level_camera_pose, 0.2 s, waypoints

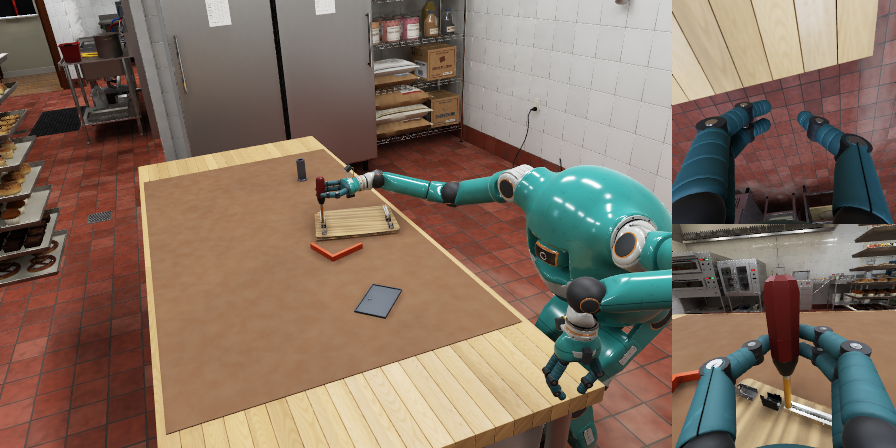R -110 770 1800, -90 0 -43, -43 -1 90, 24, tips 0 -21 145, 12 21 146, -12 21 147. L 431 838 832, 0 100 0, 100 0 6, 29, tips 0 24 145, 12 -22 146, -12 -23 146. Base. Camera 1669, -3 45 89, 100 7 0
R472693700410500457457499590024t500500500i500500500m500500500 L608710458500600500600500506029t500500500i500500500m500500500 B500500500

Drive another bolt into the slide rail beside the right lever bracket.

R473693700410501456456500590009t500524490i500480493m500479492 Li500499500
